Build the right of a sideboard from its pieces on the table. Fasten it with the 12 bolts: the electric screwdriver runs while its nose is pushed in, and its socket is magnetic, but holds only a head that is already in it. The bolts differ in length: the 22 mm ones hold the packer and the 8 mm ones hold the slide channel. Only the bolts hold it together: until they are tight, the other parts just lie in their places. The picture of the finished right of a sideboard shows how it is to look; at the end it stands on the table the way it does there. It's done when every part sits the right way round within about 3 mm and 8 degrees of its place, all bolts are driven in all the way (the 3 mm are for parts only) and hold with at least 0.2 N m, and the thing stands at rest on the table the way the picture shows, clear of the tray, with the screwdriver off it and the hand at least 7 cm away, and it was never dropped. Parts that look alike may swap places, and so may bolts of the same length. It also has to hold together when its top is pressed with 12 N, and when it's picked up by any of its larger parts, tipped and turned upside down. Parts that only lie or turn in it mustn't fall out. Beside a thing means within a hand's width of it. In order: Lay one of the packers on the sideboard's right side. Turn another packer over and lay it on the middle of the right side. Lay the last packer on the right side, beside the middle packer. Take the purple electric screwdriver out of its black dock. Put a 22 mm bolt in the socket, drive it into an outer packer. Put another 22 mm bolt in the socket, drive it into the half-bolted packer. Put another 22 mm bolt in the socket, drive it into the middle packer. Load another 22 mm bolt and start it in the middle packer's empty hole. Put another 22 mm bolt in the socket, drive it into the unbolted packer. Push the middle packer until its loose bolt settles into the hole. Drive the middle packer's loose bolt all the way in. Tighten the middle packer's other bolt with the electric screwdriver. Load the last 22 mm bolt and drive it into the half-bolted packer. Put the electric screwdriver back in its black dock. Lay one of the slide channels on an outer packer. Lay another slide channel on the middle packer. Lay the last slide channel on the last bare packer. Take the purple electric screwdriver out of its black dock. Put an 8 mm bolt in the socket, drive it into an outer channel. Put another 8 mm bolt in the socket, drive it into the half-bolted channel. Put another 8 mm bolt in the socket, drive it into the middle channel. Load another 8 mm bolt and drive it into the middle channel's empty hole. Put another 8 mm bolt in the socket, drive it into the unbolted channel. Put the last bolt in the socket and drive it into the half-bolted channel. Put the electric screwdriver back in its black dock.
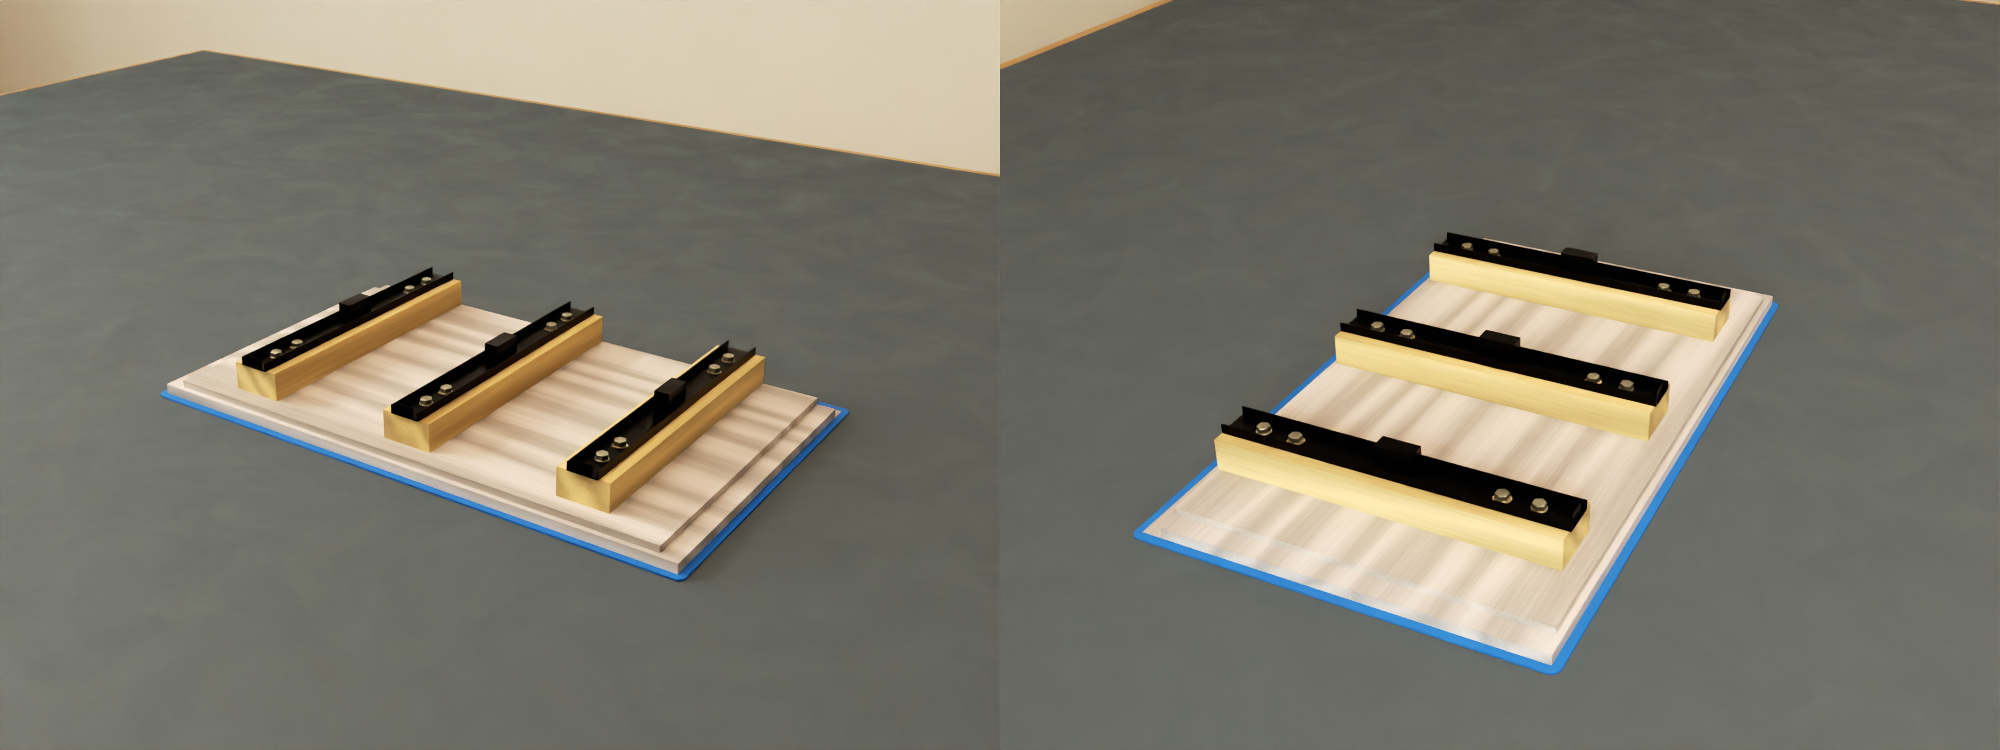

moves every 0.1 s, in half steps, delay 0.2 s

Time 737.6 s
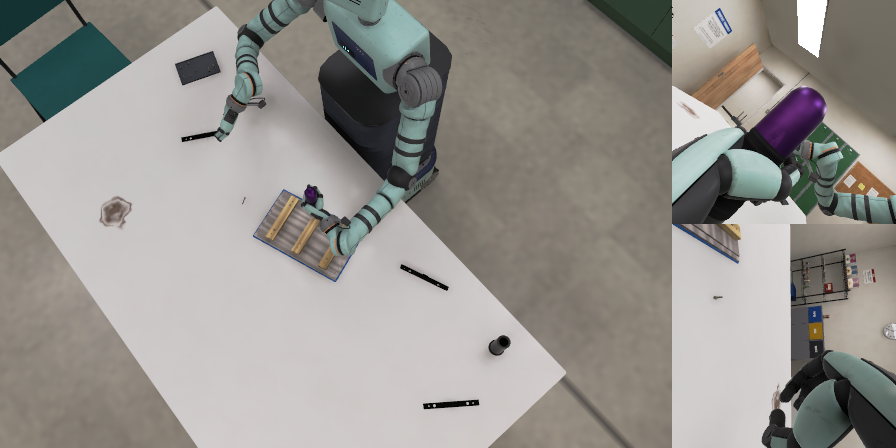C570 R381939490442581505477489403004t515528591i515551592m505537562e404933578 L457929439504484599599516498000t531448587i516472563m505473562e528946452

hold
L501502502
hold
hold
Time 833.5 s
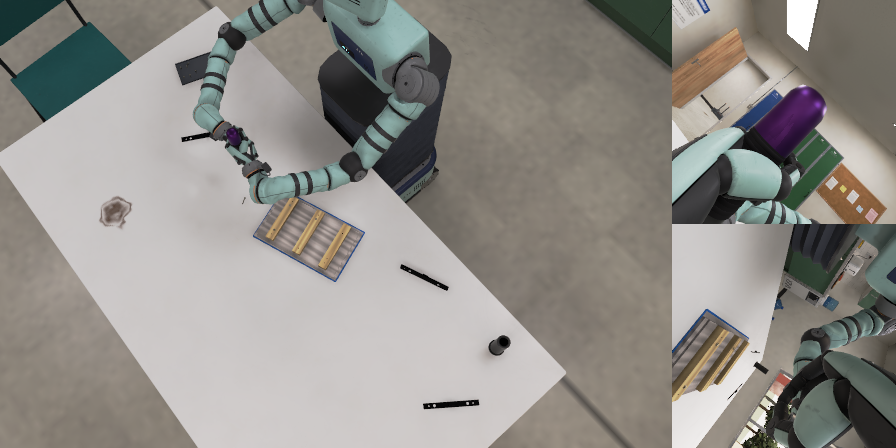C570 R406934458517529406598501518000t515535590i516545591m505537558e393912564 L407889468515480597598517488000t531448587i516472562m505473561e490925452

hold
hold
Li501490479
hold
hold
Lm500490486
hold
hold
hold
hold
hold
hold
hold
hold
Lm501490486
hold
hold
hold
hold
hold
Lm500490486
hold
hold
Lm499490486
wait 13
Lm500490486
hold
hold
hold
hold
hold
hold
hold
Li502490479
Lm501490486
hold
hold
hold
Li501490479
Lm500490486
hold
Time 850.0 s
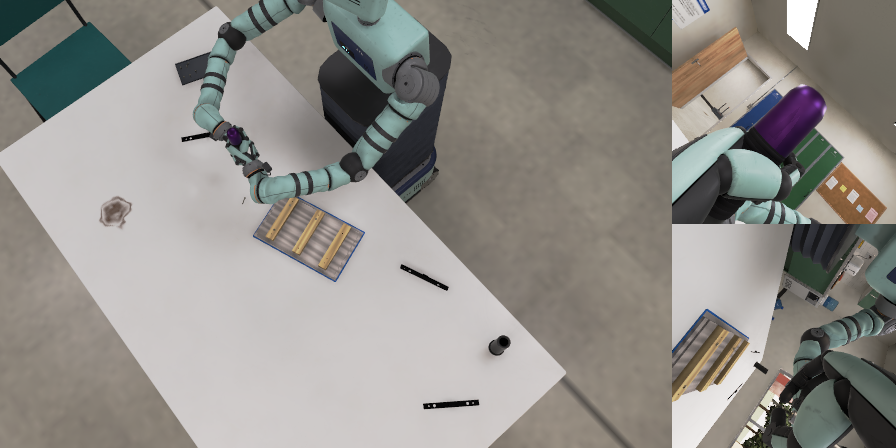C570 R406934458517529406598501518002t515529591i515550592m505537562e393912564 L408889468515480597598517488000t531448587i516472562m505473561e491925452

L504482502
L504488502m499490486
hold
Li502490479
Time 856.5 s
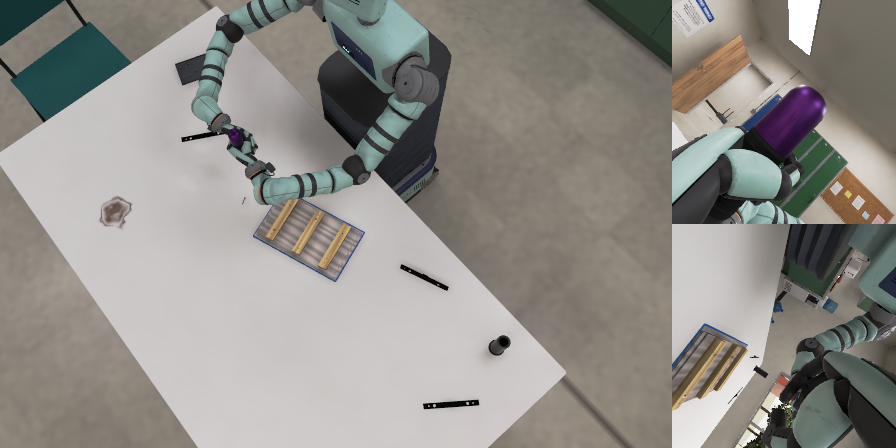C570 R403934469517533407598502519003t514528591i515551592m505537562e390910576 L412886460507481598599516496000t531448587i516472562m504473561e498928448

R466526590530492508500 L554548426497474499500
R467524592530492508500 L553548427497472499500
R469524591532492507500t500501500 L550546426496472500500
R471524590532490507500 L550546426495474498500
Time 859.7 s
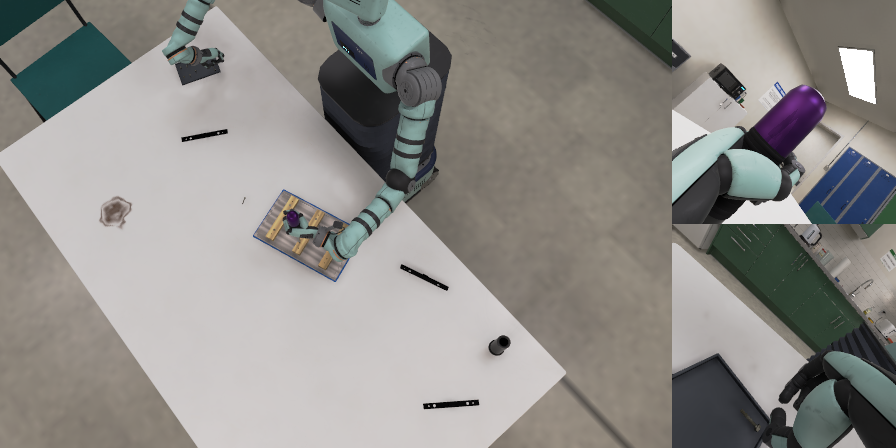C570 R365969577507600503588492548001t514529591i515550592m505537562e387887602 L439923416455486588587515547000t531448587i516472562m504473561e527942448

hold
hold
hold
hold
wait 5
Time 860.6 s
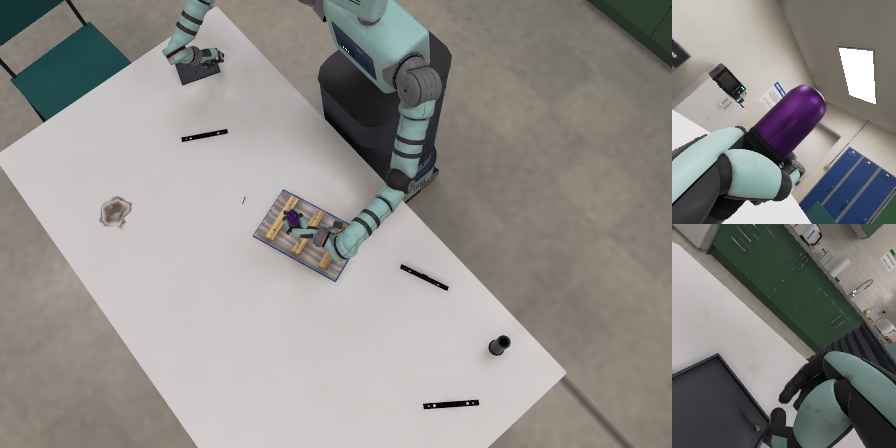C570 R365969577507600503588492548001t514529591i515550592m505537562e387887602 L439923416455486588587515547000t531448587i516472562m504473561e527942448

hold
Lm500490486
hold
hold
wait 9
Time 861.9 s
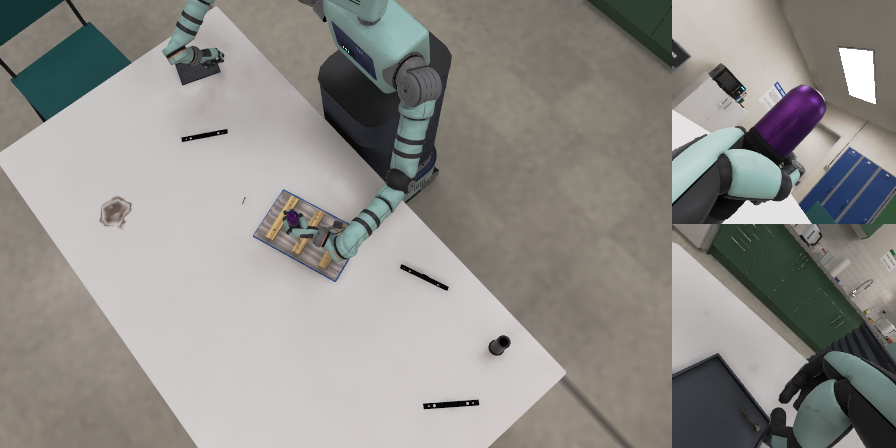C570 R365969577507600503588492548001t514529591i515550592m505537562e387887602 L439923416455486588587515547000t531448587i516472562m505473561e527942448

hold
hold
hold
hold
Lm501490486
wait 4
Lm500490486
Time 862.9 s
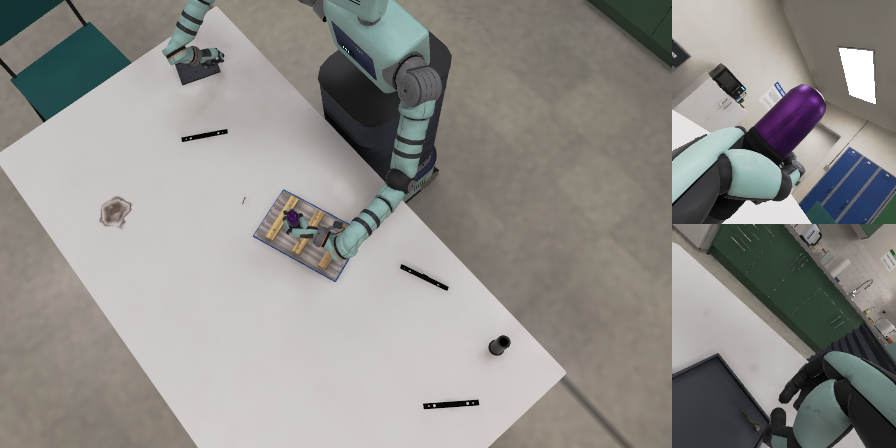C570 R365969577507600503588492548001t514529591i515550592m505537562e387887602 L439923416455486588587515547000t531448587i516472562m505473561e527942448

hold
hold
Lm499490486
hold
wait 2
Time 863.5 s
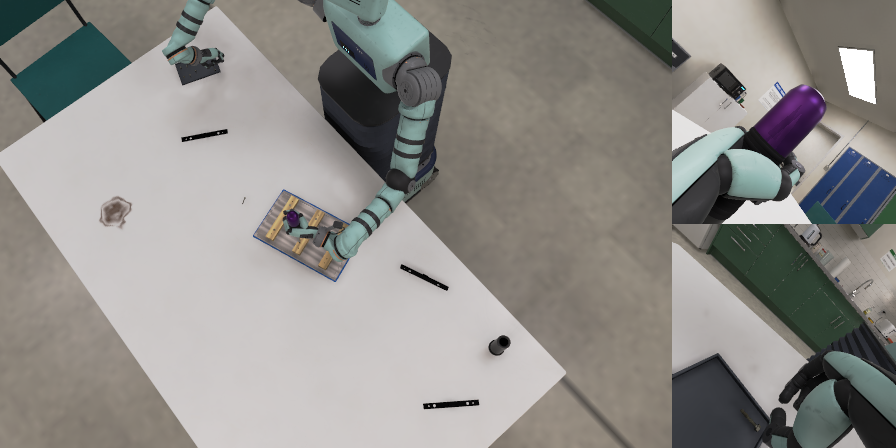C570 R365969577507600503588492548001t514529591i515550592m505537562e387887602 L439923416455486588587515547000t531448587i516472562m504473561e527942448

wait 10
Lm500490486
hold
hold
hold
hold
hold
hold
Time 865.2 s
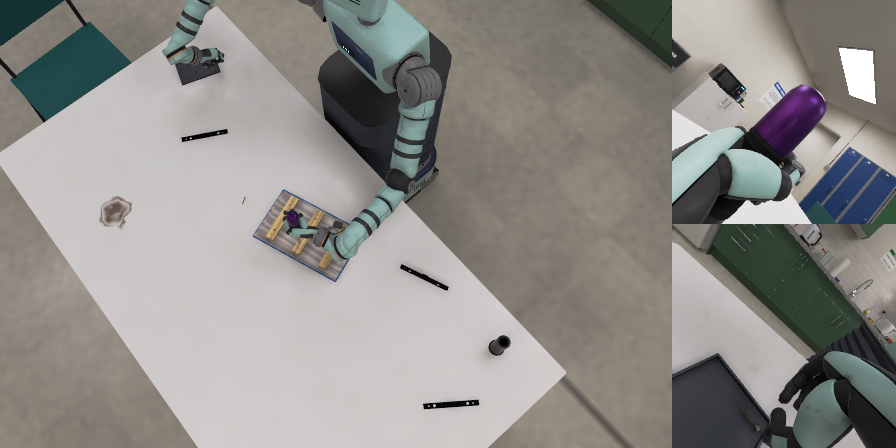C570 R365969577507600503588492548001t514529591i515550592m505537562e387887602 L439923416455486588587515547000t531448587i516472562m504473561e527942448

hold
hold
hold
hold
Lm501490486
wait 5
L506496499m500490486
L508496498
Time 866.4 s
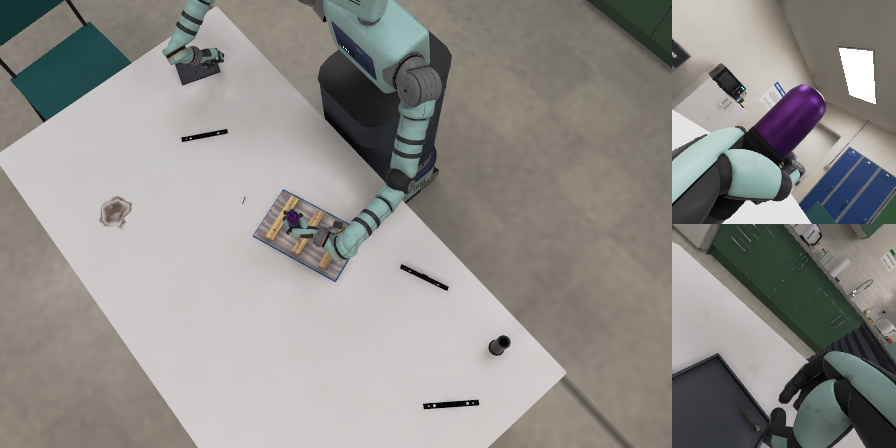C570 R365969577507600503588492548001t514529591i515550592m505537562e387887602 L439923416455486588587515547000t531448587i516472562m505473561e527942448

L506498499m499490486
L503500501
L502502503
L502504503
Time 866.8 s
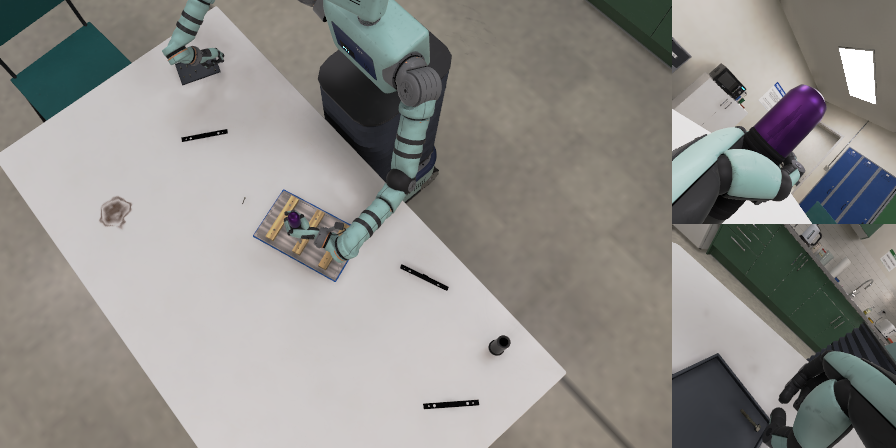C570 R365969577507600503588492548001t514529591i515550592m505537562e387887602 L440923415454486588587515547000t531448587i516472562m505473561e527942448

L503502501
L503500501
L503500501499500498500
L501500502
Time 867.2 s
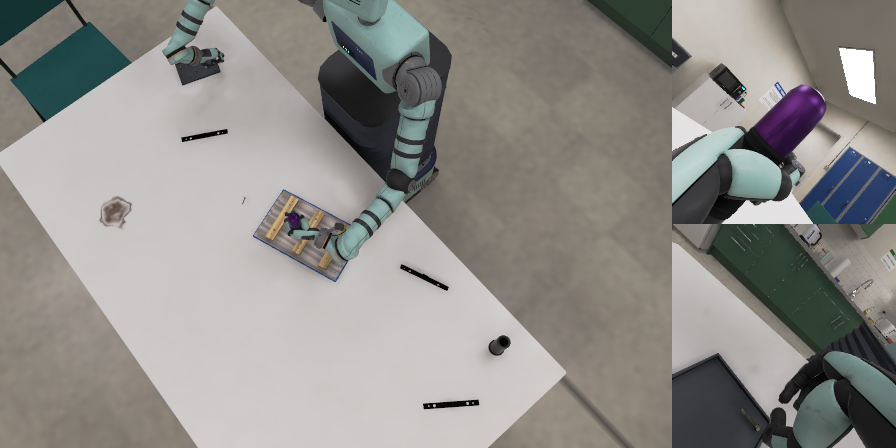C570 R365969577507600503588492548001t514529591i515550592m505537562e387887602 L440925415455486588587516547000t531448587i516472562m504473561e527942448

L501500502
L504502502
L504504502
L503504501
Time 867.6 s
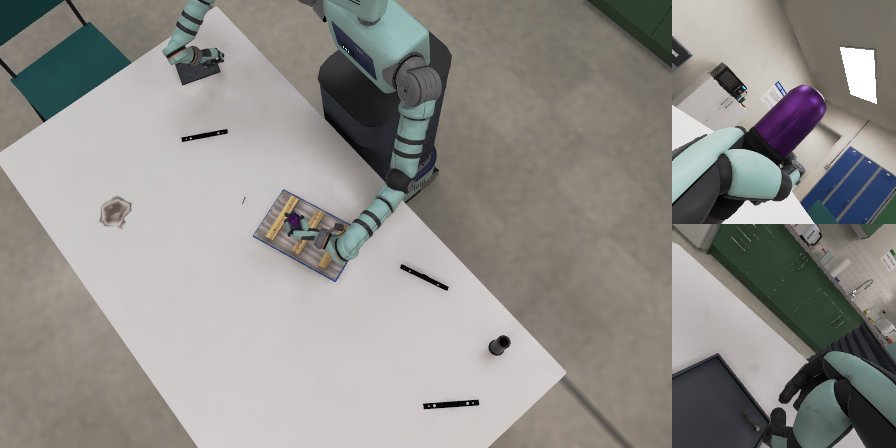C570 R365969577507600503588492548001t514529591i515550592m505537562e387887602 L440926415455486588587515547000t531448587i516472562m504473561e527942448

Li501490480
hold
hold
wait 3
Lm501490486
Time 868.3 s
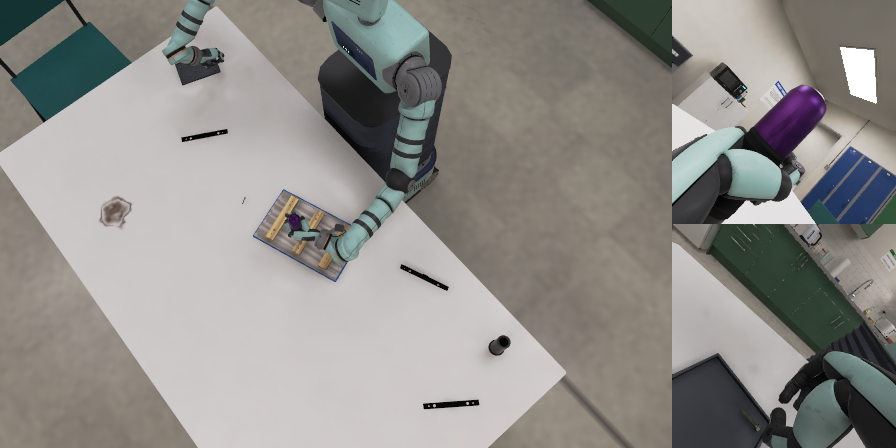C570 R365969577507600503588492548001t514529591i515550592m505537562e387887602 L440927415455486588587515547000t531448587i516472562m505473561e527942448

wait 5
Lm500490486
hold
hold
hold
Lm499490486
L503498501
L503502501
L504504502
L502504503
L501508502500500500500
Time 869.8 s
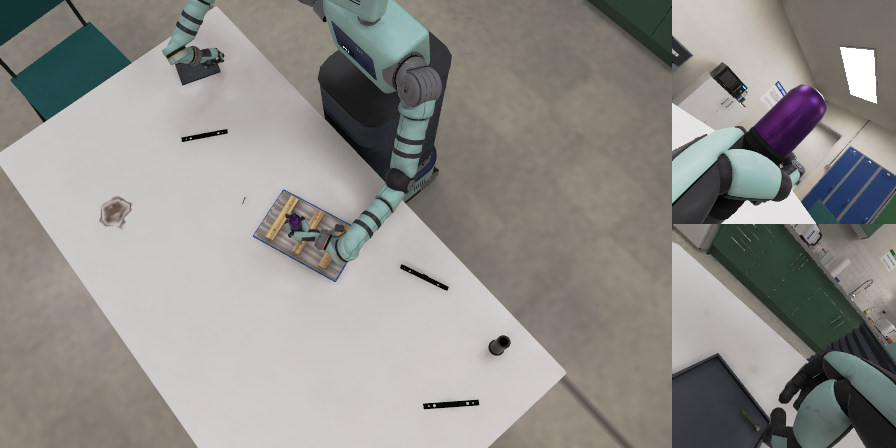C570 R365969577507600503588492548001t514529591i515550592m505537562e387887602 L440928415454485588587515547000t531448587i516472562m504473561e526942448

hold
hold
L502504499503500501500i502490480
Lm500490486
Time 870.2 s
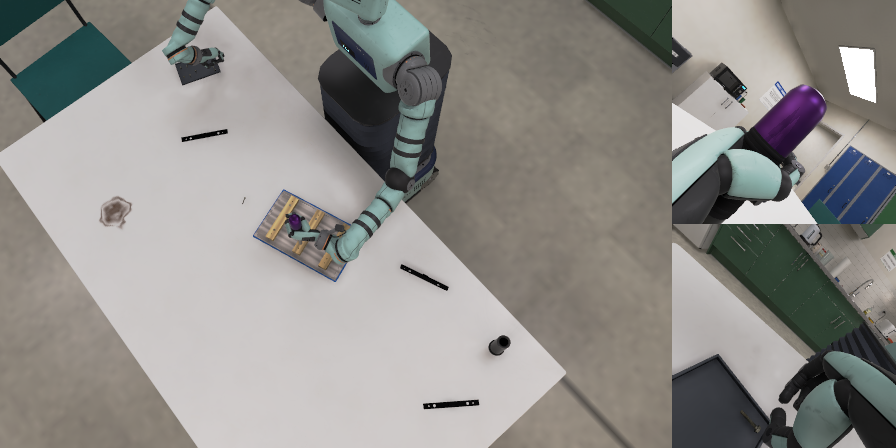C570 R365969577507600503588492548001t514529591i515550592m505537562e387887602 L440929416454486588587516547000t531448587i516472562m504473561e526942448

hold
L503504501
hold
hold
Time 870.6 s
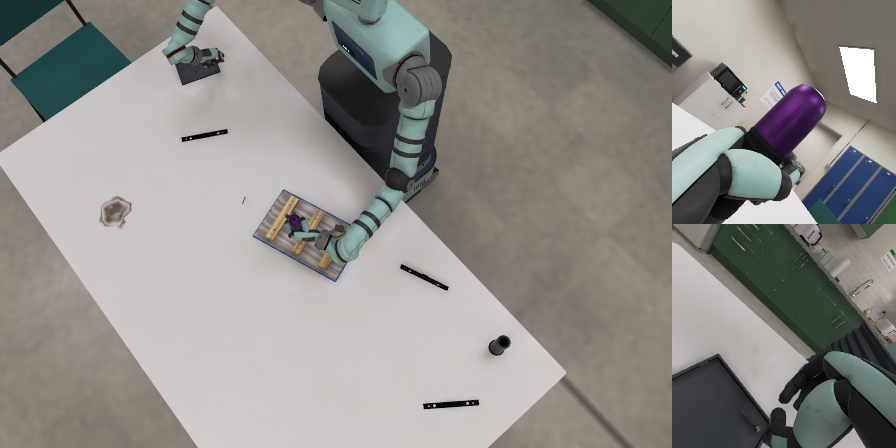C570 R365969577507600503588492548001t514529591i515550592m505537562e387887602 L440929416454486588587516547000t531448587i517472562m504473561e526942448

L503504501
hold
L503506501i501490480
hold
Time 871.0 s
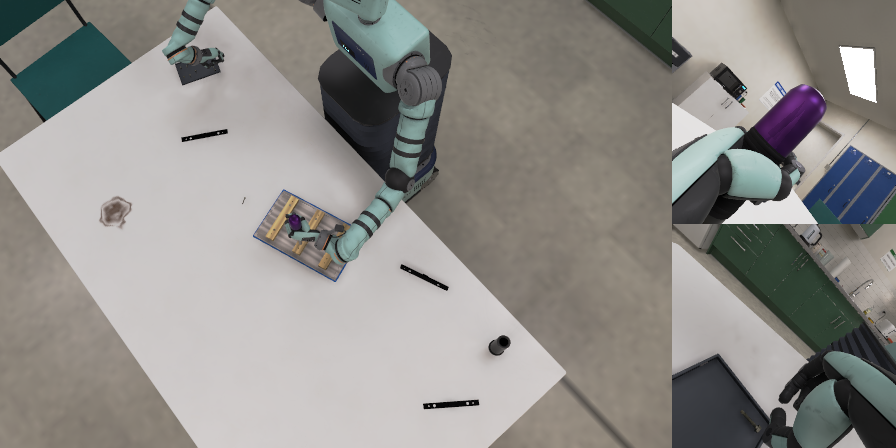C570 R365969577507600503588492548001t514529591i515550592m505537562e387887602 L440929416454486588587516547000t531448587i517472562m505473561e526942448

hold
hold
hold
hold
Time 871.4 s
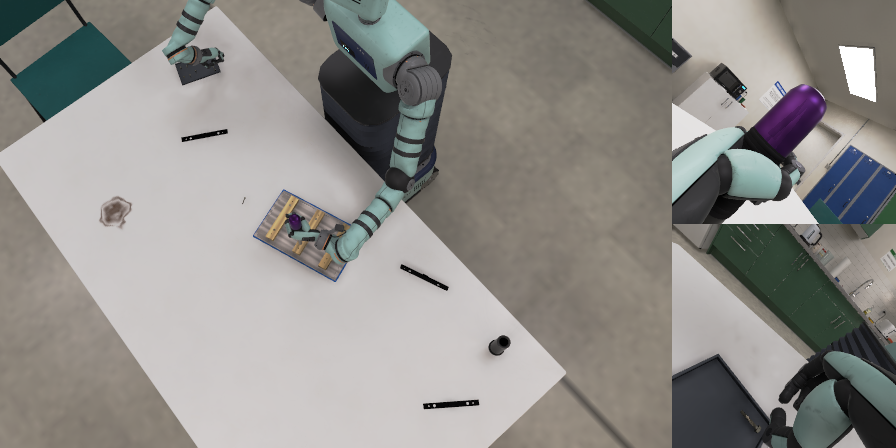C570 R365969577507600503588492548001t514529591i515550592m505537562e387887602 L440929416454487588587516547000t531448587i516472562m505473561e526942448

hold
Lm500490486
hold
hold
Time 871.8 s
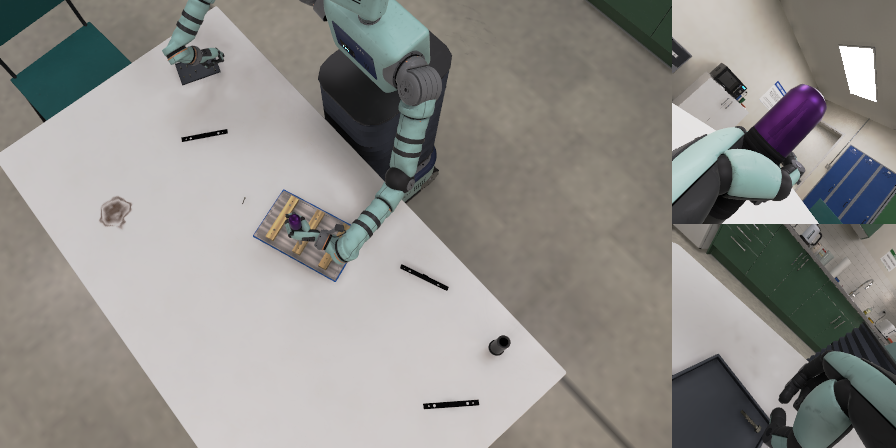C570 R365969577507600503588492548001t514529591i515550592m505537562e387887602 L440929416454487588587516547000t531448587i516472562m505473561e526942448

hold
hold
hold
hold
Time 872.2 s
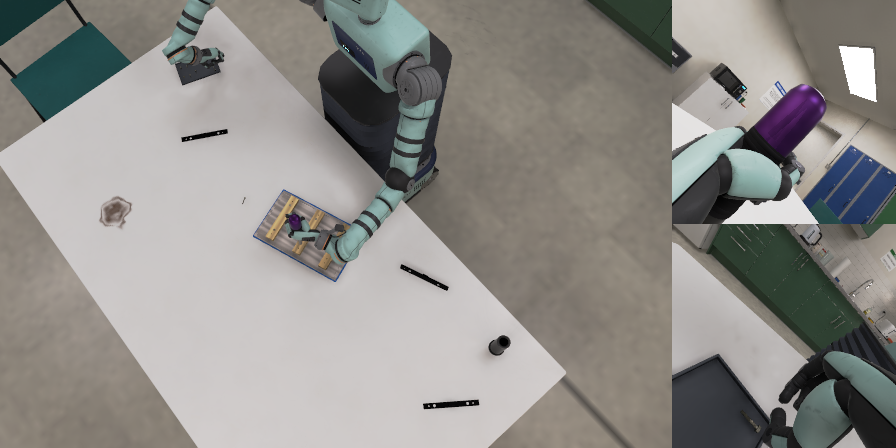C570 R365969577507600503588492548001t515529591i515550592m505537562e387887602 L440929416454487588587516547000t531448587i516472562m505473561e526942448

hold
hold
hold
hold
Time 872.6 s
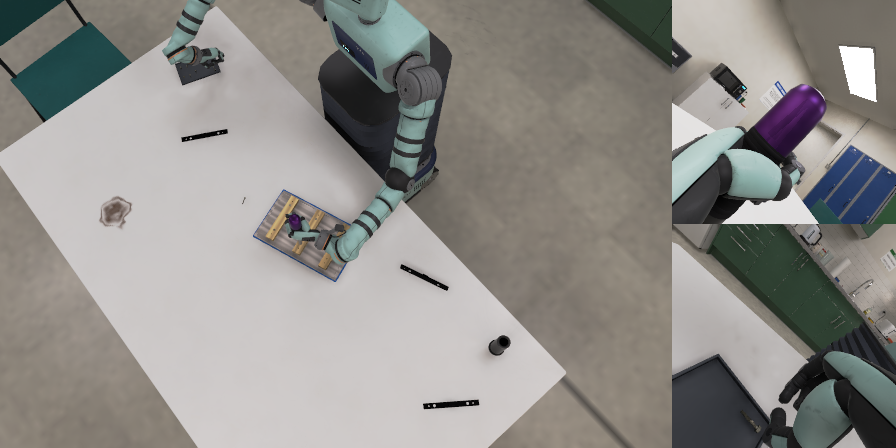C570 R365969577507600503588492548001t514529591i515550592m505537562e387887602 L440929416454487588587516547000t531448587i516472562m505473561e526942448

hold
hold
hold
hold
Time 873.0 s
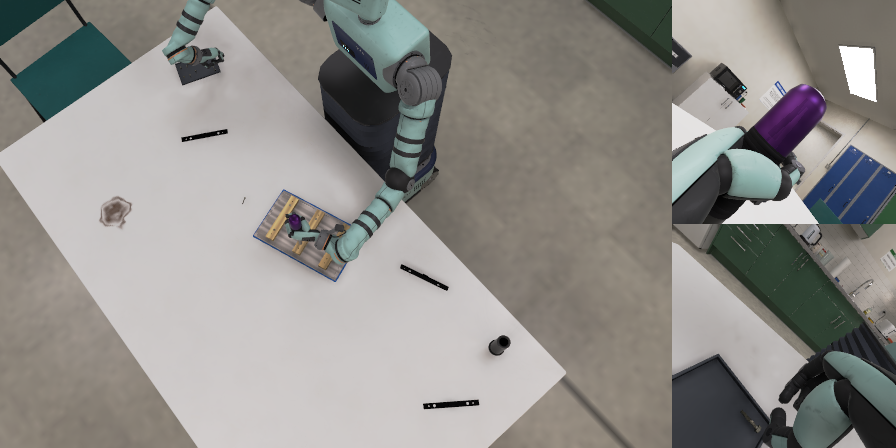C570 R365969577507600503588492548001t514529591i515550592m505537562e387887602 L440929416454487588587516547000t531448587i516472562m505473561e526942448

hold
Li500490480
hold
L503508498
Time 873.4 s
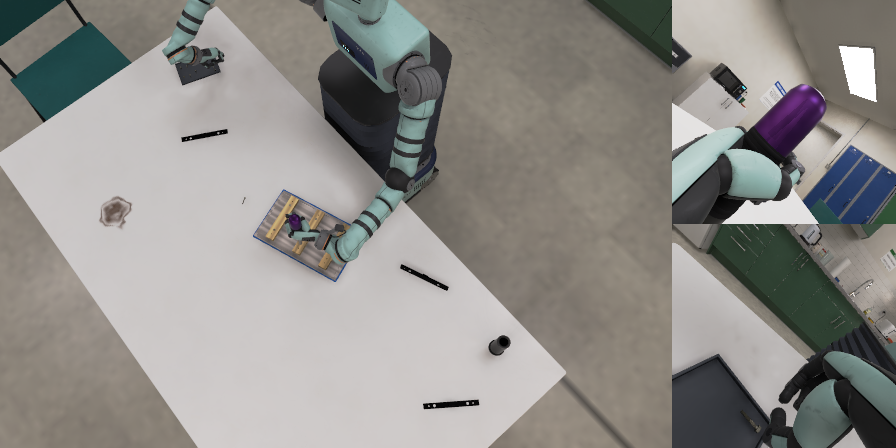C570 R365969577507600503588492548001t514529591i515550592m505537562e387887602 L440929416454487588587516547000t531448587i516472562m505473561e526942448

L503506498
hold
L502506499
Li501490479
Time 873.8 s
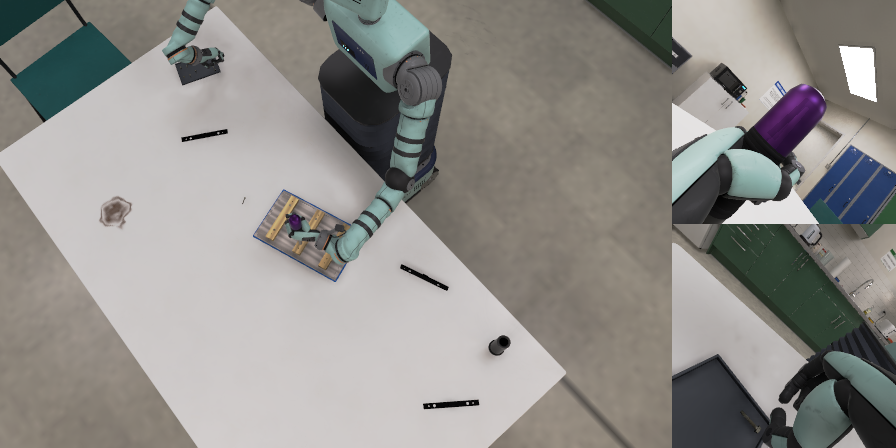C570 R365969577507600503588492548001t514529591i515550592m505537562e387887602 L440929416454487588587516547000t531448587i516472562m505473561e526942448

hold
hold
hold
hold
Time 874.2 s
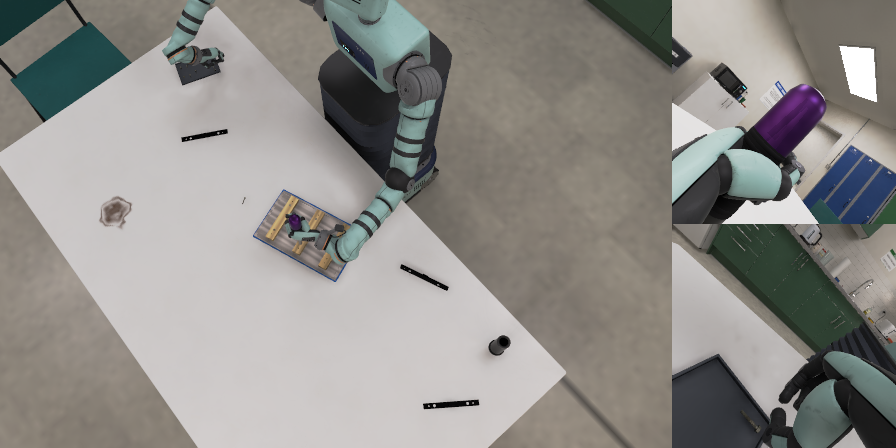C570 R365969577507600503588492548001t514529591i515550592m505537562e387887602 L440929416454487588587516547000t531448587i516472562m505473561e526942448

hold
hold
hold
hold
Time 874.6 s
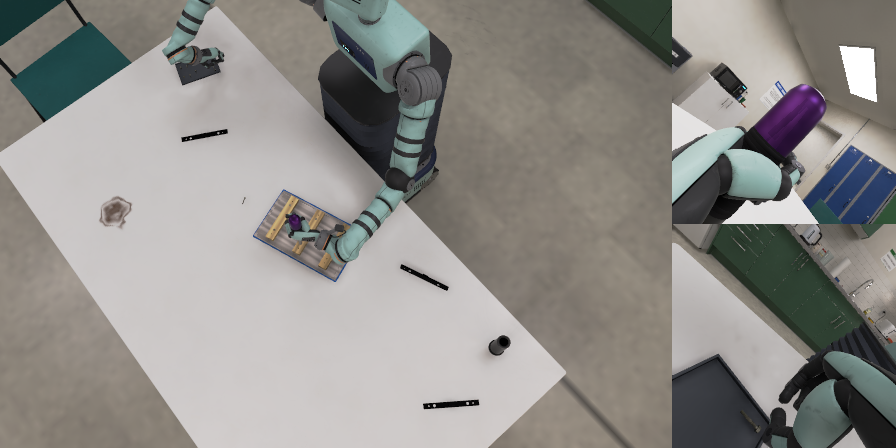C570 R365969577507600503588492548001t515529591i515550592m505537562e387887602 L440929416454487588587516547000t531448587i516472562m505473561e526942448

hold
hold
hold
Li502490480
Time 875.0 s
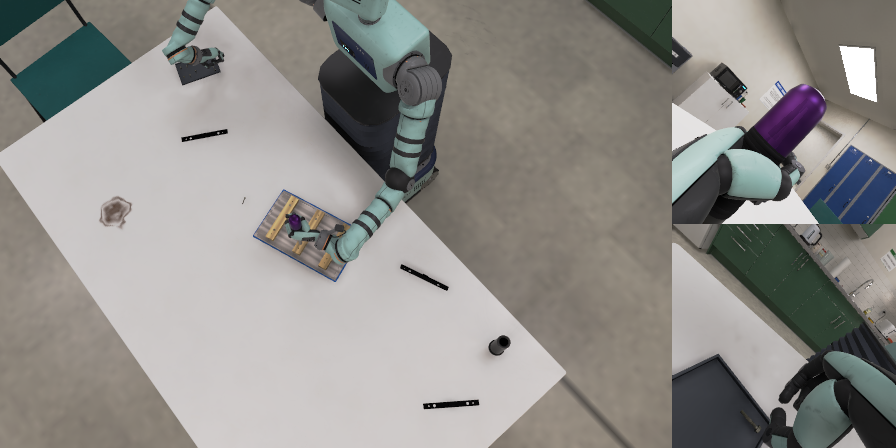C570 R365969577507600503588492548001t514529591i515550592m505537562e387887602 L440929416454487588587516547000t531448587i516472562m505473561e526942448

Le502500496
hold
hold
hold
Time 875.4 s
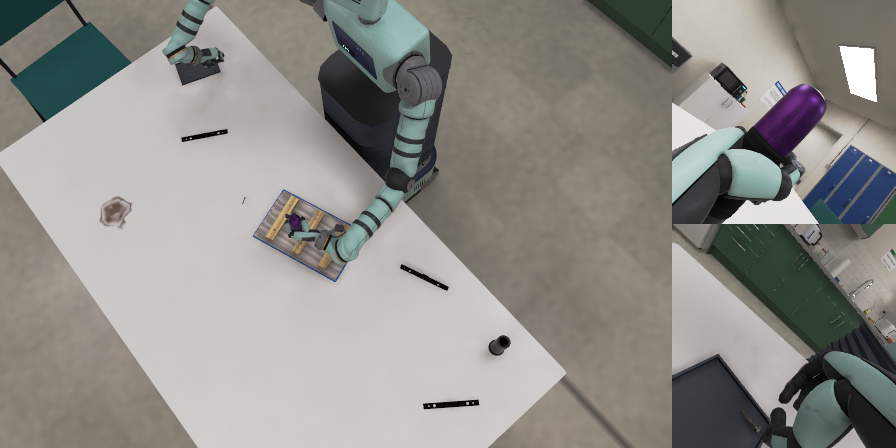C570 R365969577507600503588492548001t515529591i515550592m505537562e387887602 L440929416454487588587516547000t531448587i517472562m505473561e527942447

L503508501
hold
Li501490480
hold
